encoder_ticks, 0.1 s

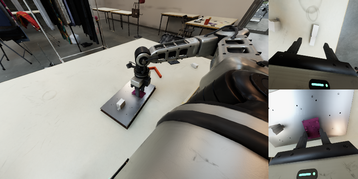R joints 103 80 -114 129 -95 80 36, 322 -311 51, 0 -1 -100, 23 -97 1, 41. L joints 104 77 -107 96 -87 87 2, 414 435 94, 0 0 -100, 28 96 0, 75. Torso joints 309. Base. Head -43 46. Camera 99 -55 424, 51 -48 -72, -69 -73 0
3226,2954,748,3517,962,2960,2461,41,3234,2923,832,3141,1058,3034,2076,75,309,0,0,2048,1555,2572

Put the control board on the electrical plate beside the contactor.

3221,2953,745,3516,956,2954,2462,32,3234,2923,832,3141,1058,3034,2077,75,309,0,0,2048,1556,2572
